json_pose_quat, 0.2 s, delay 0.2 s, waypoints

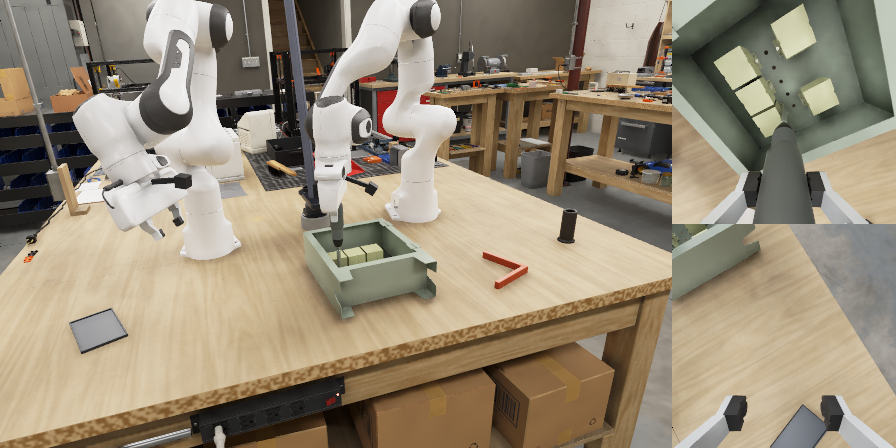R 479 -428 250, 22 37 -90, 86 -50 0, 62. L 383 -35 184, 0 0 -100, 90 -44 0, 37. Camera 1413 -333 582, -89 26 -37, 30 95 -5
{"right": {"position": [0.479, -0.428, 0.250], "rotation": [0.111, -0.845, -0.487, -0.193], "gripper": 0.062}, "left": {"position": [0.383, -0.035, 0.184], "rotation": [0.000, -0.849, -0.528, 0.000], "gripper": 0.037}}

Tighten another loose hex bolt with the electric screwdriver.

{"right": {"position": [0.479, -0.429, 0.249], "rotation": [0.112, -0.846, -0.485, -0.192]}, "left": {"position": [0.383, -0.033, 0.179], "rotation": [-0.003, -0.849, -0.529, 0.003], "gripper": 0.027}}
